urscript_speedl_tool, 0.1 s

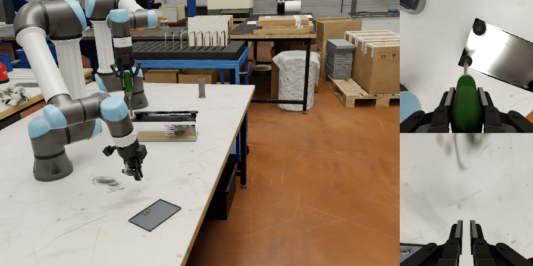R -243 623 1166, 12 96 25, 26 -28 92, 10. L -336 412 1634, 1 100 -1, 96 -1 28, 30. Camera 703, -2 38 92, 100 4 0

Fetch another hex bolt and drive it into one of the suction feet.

speedl(in_tool([-0.024, -0.054, -0.008, 0.10, 0.02, -0.71]), a=5) # right
rq_move(225) # right
speedl(in_tool([0.000, 0.000, 0.000, 0.00, 0.00, 0.00]), a=5) # left
rq_move(255) # left
